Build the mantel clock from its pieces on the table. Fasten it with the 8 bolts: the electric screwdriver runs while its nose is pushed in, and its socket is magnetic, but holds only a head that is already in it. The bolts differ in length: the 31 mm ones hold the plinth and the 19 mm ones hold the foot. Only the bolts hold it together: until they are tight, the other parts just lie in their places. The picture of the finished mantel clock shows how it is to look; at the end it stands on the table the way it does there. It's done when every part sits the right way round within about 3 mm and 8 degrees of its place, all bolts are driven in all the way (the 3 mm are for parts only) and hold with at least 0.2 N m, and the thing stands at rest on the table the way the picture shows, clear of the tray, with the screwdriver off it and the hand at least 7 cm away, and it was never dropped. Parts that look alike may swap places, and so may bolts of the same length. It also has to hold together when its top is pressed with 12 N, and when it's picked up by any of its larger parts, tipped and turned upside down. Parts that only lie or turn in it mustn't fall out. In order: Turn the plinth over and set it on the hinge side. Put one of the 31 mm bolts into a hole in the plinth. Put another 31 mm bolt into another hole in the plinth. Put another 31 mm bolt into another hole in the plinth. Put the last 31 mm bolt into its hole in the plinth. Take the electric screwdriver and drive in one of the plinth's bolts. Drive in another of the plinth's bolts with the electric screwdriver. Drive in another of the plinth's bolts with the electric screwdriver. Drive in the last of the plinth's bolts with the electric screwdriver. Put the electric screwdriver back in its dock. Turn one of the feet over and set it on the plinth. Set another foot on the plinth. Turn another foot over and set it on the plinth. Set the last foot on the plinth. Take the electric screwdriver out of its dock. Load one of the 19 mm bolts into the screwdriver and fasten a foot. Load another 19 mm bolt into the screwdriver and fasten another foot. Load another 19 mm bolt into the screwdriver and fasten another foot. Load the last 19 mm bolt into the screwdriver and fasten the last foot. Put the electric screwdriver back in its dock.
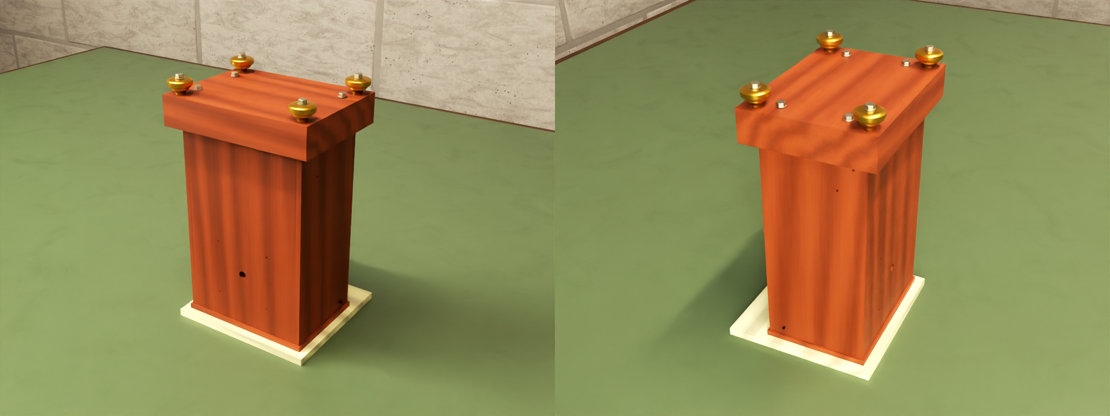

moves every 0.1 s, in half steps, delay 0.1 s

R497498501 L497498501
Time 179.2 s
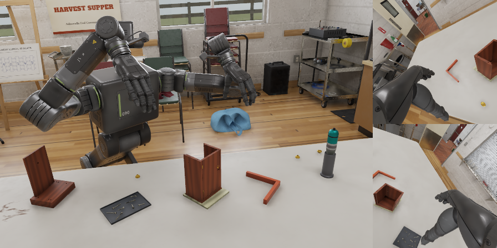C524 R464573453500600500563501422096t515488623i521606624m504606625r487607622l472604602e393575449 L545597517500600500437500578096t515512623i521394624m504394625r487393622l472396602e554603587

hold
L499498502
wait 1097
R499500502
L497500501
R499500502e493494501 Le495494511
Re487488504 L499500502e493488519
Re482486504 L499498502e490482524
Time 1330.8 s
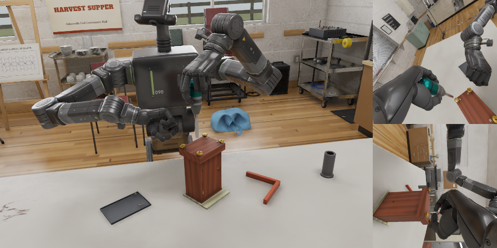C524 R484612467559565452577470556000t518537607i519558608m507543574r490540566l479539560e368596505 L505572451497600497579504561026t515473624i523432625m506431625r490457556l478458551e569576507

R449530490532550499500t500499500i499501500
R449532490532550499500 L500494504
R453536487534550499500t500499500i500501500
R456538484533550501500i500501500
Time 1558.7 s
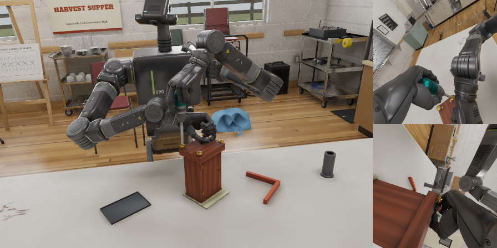C524 R517619471559549436574500568000t517537606i519557607m506543574r490540566l479539560e400616496 L493584465495600498580505560026t516472624i524433625m507430625r490457556l479458551e570583508

Ri500500501
Lt501479493i498509498m500512496
Rt501502499i500498499m500500498r500500498l500500498 Lt500494499i499502500m500504499
Rm500500497r500500497 Lt500501500i500499500m500499500
Rm500500497l500500497 Lt500501500i500499500m500499500
Rm500500497r500500497 Lt500501500i500498500m500498500
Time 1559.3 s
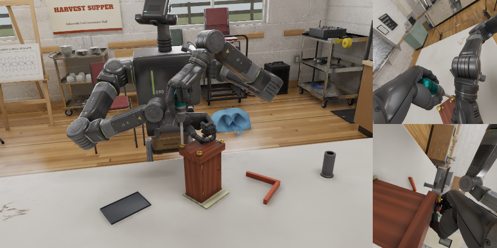C524 R517619471559549436574500568000t517539605i519556607m506543572r490540564l479539558e400616496 L492584465496600499580504560029t516474624i524431625m506429626r490457556l479458551e570583508

Rm500500497l501501498 Lt500501500
Rm500500497r500501498 Lt500503500i500497500m500497500
Rr500501498l500501498 Lt500504500i500497500
Lr500500501l500500501
L499498502i500499500m500501500r500500503l500501503
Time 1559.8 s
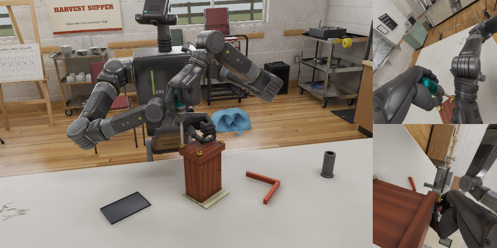C524 R517619471559549436574500568000t517539605i519556607m506543568r490541561l479540555e400616496 L492584465496600499580504560035t516477624i524428625m507426626r490457556l479458551e570583508

Lt499503500i500499500m500500499r500501503l501503504
L502498501498498499500r500502507l500502505
L502498501496498498500i500499500r500501504l500501503
Lr500500504l500500502
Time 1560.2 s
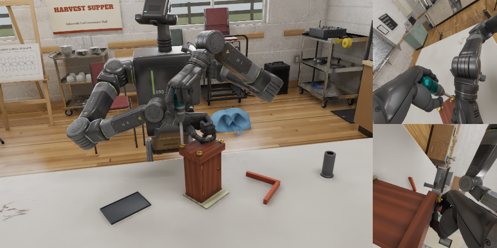C524 R517619471559549436574500568000t517539605i519556607m506543568r490541560l479540554e400616496 L493584465496600498579505561039t515480624i524426625m507425625r490459562l479461556e570583508

Lr500500502l500500502
hold
Lr500501502l500500503
hold
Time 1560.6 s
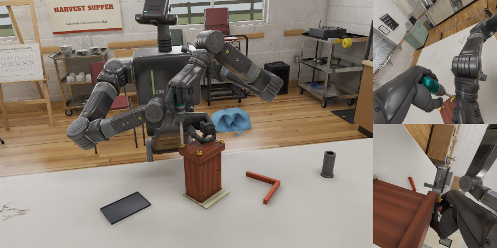C524 R517619471559549436574500568000t517539605i519556607m506543568r490541560l479540554e400616496 L493584465496600497579505561040t515481624i524426625m507425625r490459565l479461558e570583508

hold
hold
hold
hold
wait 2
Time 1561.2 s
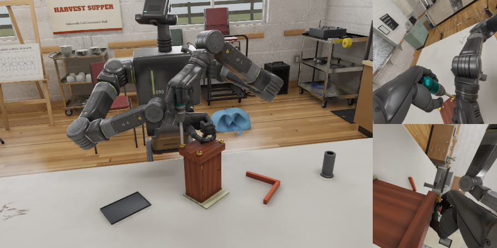C524 R517619471559549436574500568000t517539605i519556607m506543568r490541560l479540554e400616496 L493584465496600497579505561040t515481624i524426625m507425625r490460566l479461560e570583508

hold
hold
L498498504
L496498507
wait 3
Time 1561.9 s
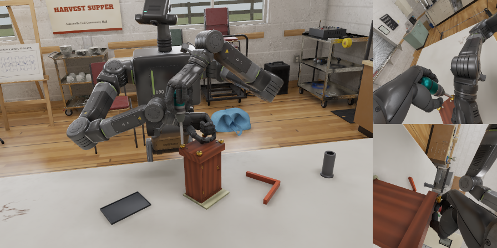C524 R517619471559549436574500568000t517539605i519556607m506543568r490541560l479540554e400616496 L492584465496600497579505561040t515481624i524426625m507425625r490460566l479461560e570583508

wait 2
Lt500501500i500499500
hold
Lt500498500i500502500m500502500
Lt500496500m500501500
Lt501490498i500505499m500503499r500500498l500500498
Lt501484497i499508499m500507499r500500497l501500497
Li499507499
Lt501484496i499509498m499509498r500500497l501499497
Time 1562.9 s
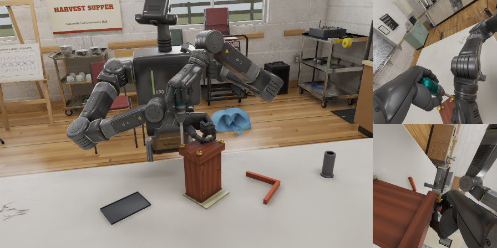C524 R517619471559549436574500568000t517539605i519556607m506543568r490541560l479540554e400616496 L492584465496600497579505561029t516473623i523430625m507429625r490460563l479461558e570583508

Lt501482495i499510498m499510497r500500497
L499498502t502477493i499512497m499512496l500500498
Lt502477492r500500497l500500498
Lt502474491i499514496m500514495l500500498
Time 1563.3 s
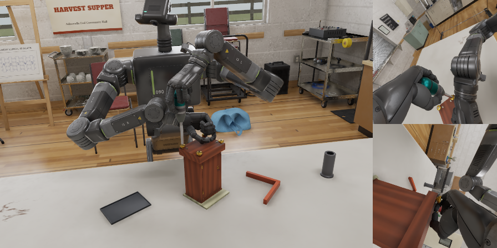C524 R517619471559549436574500568000t517539605i519556607m506543568r490541560l479540554e400616496 L492584465496600497579505561027t516472623i524431625m506430625r490460560l479460555e570583508

Li498515496m500515495r500499497l500499498
Ll500499498
Li498514496
Lt502473490m500514495r499499499l500499499
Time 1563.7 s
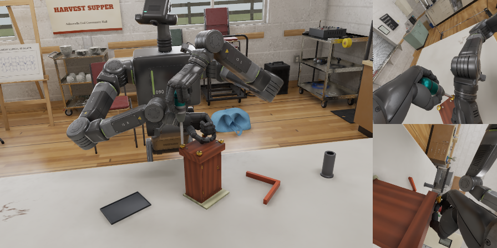C524 R517619471559549436574500568000t517539605i519556607m506543568r490541560l479540554e400616496 L492584465496600497579505561026t516473624i523432625m506430625r491459557l479459552e570583508

Ll500499499
Lr499499499
Lr500499499
Lr500498499
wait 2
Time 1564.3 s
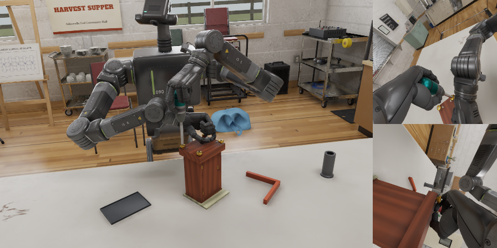C524 R517619471559549436574500568000t517539605i519556607m506543568r490541560l479540554e400616496 L492584465496600497579505561026t516472624i524432625m506430625r490457556l478458551e570583508

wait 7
L499500502
L499502502
hold
L500504500
hold
L499504502
L499506502
hold
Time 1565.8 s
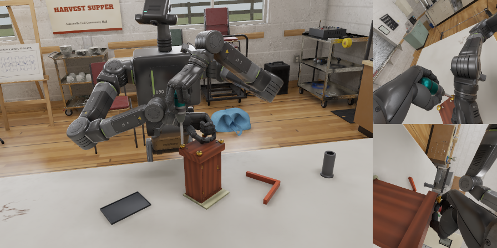C524 R517619471559549436574500568000t517539605i519556607m506543568r490541560l479540554e400616496 L492584465496600497579505561026t516472624i524432625m506430625r490457556l478458551e570583508

L499506502501502498500
hold
hold
hold
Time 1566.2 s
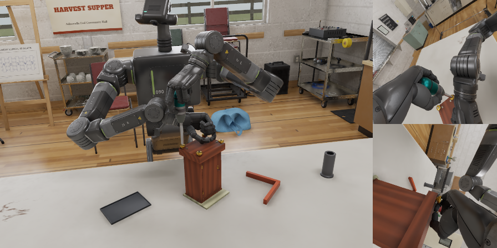C524 R517619471559549436574500568000t518539605i519556607m506543568r490541560l479540554e400616496 L492585465497600497580504560026t516472624i524432625m506430625r490457556l478458551e570583508

hold
hold
hold
L499506502
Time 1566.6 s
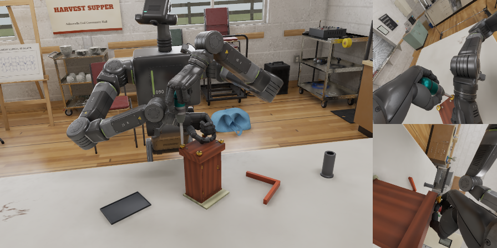C524 R517619471559549436574500568000t518539605i519556607m506543568r490541560l479540554e400616496 L492585465497600497580504560026t516472624i524432625m506430625r490457556l478458551e570583508

L499506502500502500500
hold
hold
hold
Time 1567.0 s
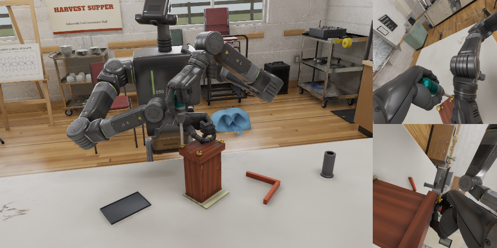C524 R517619471559549436574500568000t518539605i519556607m506543568r490541560l479540554e400616496 L492585465497600497580505560026t516472624i524432625m506430625r490457556l478458551e570583508

hold
hold
hold
hold
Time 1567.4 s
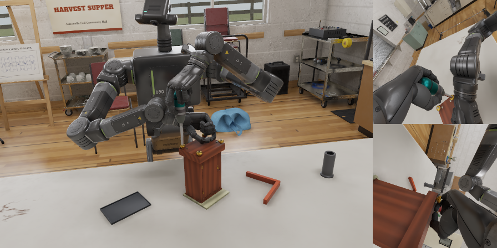C524 R517619471559549436574500568000t518539605i519556607m506543568r490541560l479540554e400616496 L492585465497600497580504560026t516472624i524432625m506430625r490457556l478458551e570583508

L499506502
L499506502500502500500
hold
hold
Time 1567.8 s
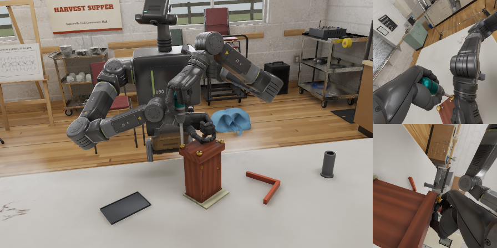C524 R517619471559549436574500568000t518539605i519556607m506543568r490541560l479540554e400616496 L492585465497600497580505559026t516472624i524432625m506430625r490457556l478458551e570584508

hold
hold
hold
hold
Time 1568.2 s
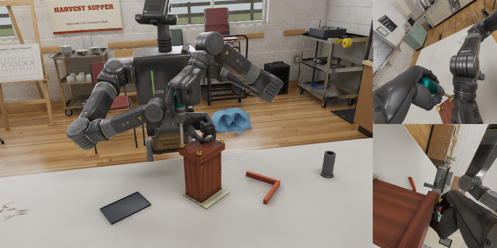C524 R517619471559549436574500568000t518539605i519556607m506543568r490541560l479540554e400616496 L492585465496600497581505559026t516472624i524432625m506430625r490457556l478458551e570584508

hold
hold
hold
L499504502500502500500
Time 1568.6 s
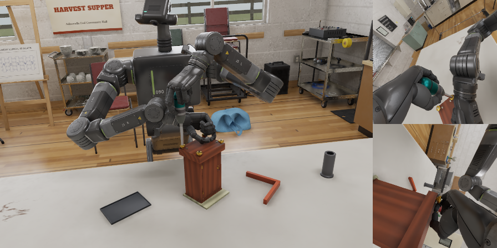C524 R517619471559549436574500568000t518539605i519556607m506543568r490541560l479540554e400616496 L492585465496600497581505559026t516472624i524432625m506430625r490457556l478458551e570584508

hold
L500506500t503473490
hold
hold
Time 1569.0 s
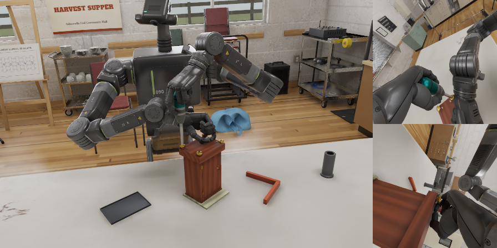C524 R517619471559549436574500568000t518539605i519556607m506543568r490541560l479540554e400616496 L492586465496600497581505558026t516472624i524432625m506430625r490457556l478458551e570584508

hold
hold
Lt502473490
L499506502
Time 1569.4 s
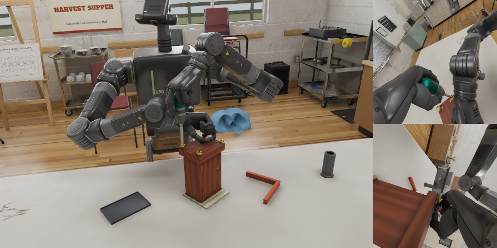C524 R517619471559549436574500568000t518539605i519556607m506543568r490541560l479540554e400616496 L492586465496600497581505558026t516472624i524432625m506430625r490457556l478458551e570584508

hold
L499506502500502500500
hold
Li498514496m500514496
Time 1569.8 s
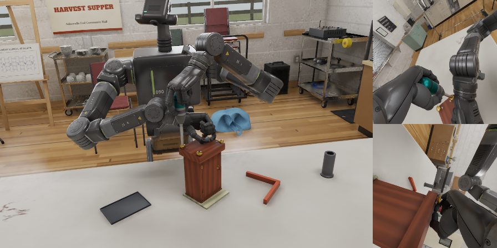C524 R517619471559549436574500568000t517539605i519556607m506543568r490541560l479540554e400616496 L492586465496600497581505558023t519470623i524433625m506432624r490457556l478458551e570584508

hold
Lt495475491m500513496
Lt494475491
L501504503501502498500t492474490
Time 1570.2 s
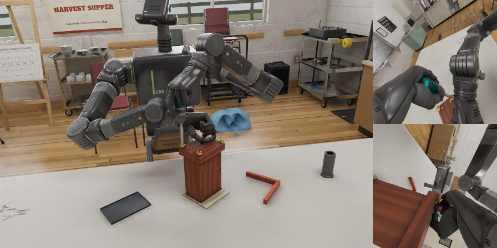C524 R517619471559549436574500568000t517539605i519556607m506543568r490541560l479540554e400616496 L492586465496600497581505558022t523470623i524433625m505433625r490457556l479458551e571584508

hold
L499498502500500500500t490475491
hold
hold
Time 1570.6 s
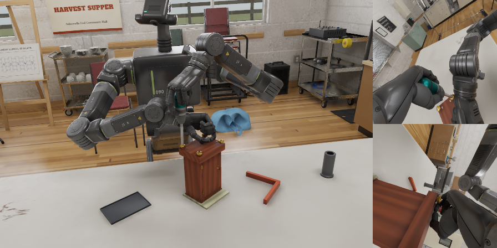C524 R517619471559549436574500568000t517539605i519556607m506543568r490541560l479540554e400616496 L492586465496600497581505558022t521470623i524434625m505432625r490456556l479458551e570584508

Lt494474490
Li498512497
Lt494474490
L499500497
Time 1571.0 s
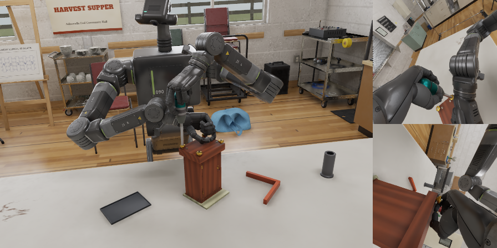C524 R517619471559549436574500568000t517539605i519556607m506543568r490541560l479540554e400616496 L492586465496600497581505558023t519471624i524434625m505432625r490456556l479458551e570584508

L497500496i498512496m501514494
hold
Lt498477492i498511497m500513495
Lt497489497i499505499m500506498
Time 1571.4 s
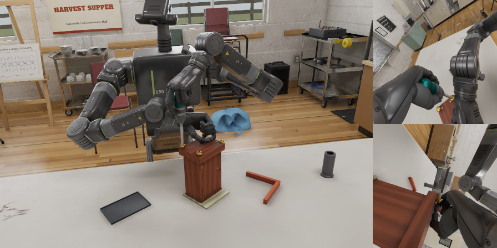C524 R517619471559549436574500568000t517539605i519556607m506543568r490541560l479540554e400616496 L492586465496600498581504558023t518471624i524435625m506431625r490456556l479458551e570584508

Lt501500500i500499500m499500500
Lt500501500i500499500m500499500
Lt500501500i500498500m500498500
L500500500t499502500i500498500m500498500
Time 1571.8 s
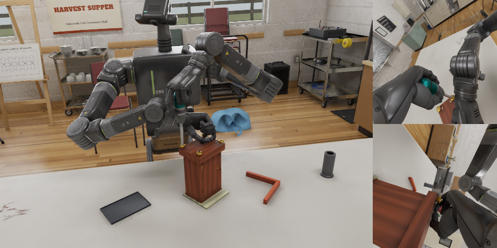C524 R517619471559549436574500568000t517539605i519556607m506543568r490541560l479540554e400616496 L492586465496600497581505558027t520473624i524433625m505430625r490456556l479458551e570584508

hold
Lt498506500i500495500m500496500r500502503l500501502
Lt496506500m501498500r500501504l500501503
Lt497504500m501500500r500501505l500503506
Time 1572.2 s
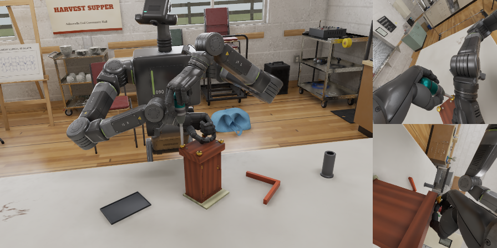C524 R517619471559549436574500568000t517539605i519556607m506543568r490541560l479540554e400616496 L492586465496600497581505558032t519475624i524430626m505428625r490457556l479459551e570584508

Lt498502500m501501500r500502507l500502506
L502498501500496500500t499501500i499499500m500499500r500502506
L504496502498494499500
L504496502498494499500r500500502l500500501
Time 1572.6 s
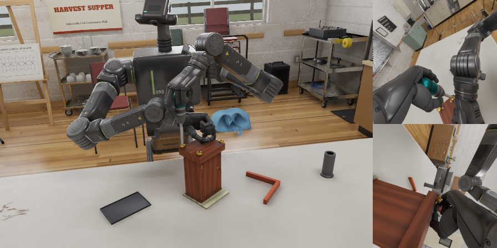C524 R517619471559549436574500568000t517539605i519556607m506543568r490541560l479540554e400616496 L492586465496600497580505559039t516480624i524426626m506426625r490460565l479461558e570584508

hold
L500498500
R497510501
hold
